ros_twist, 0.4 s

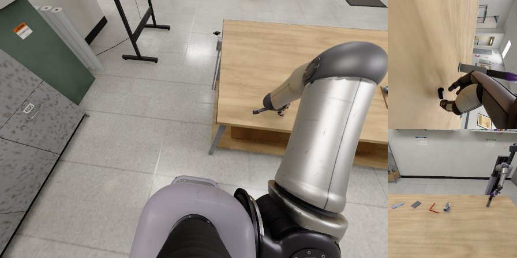R 528 -381 25, -18 -64 -75, 96 -28 0, 13, tips 12 21 104, 13 57 105, 5 37 62, -8 34 56. Base. Head 8 64. Camera 113 8 566, 43 6 -90, 14 -99 0

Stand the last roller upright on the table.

twist: {linear: {x: 0.002, y: 0.005, z: -0.018}, angular: {x: -0.15, y: 0.05, z: 0.00}}
gripper: {position: 0.014}
thumb: {thumb_x: 0.000, thumb_y: 0.000, thumb_z: 0.000}
index: {index_x: 0.000, index_y: 0.000, index_z: 0.000}
middle: {middle_x: 0.000, middle_y: 0.000, middle_z: 0.000}
ring: {ring_x: 0.000, ring_y: 0.000, ring_z: 0.000}
cmd_vel: {linear: {x: 0.000, y: 0.000}, angular: {z: 0.000}}
head: {pan: 0.00, tilt: 0.00}
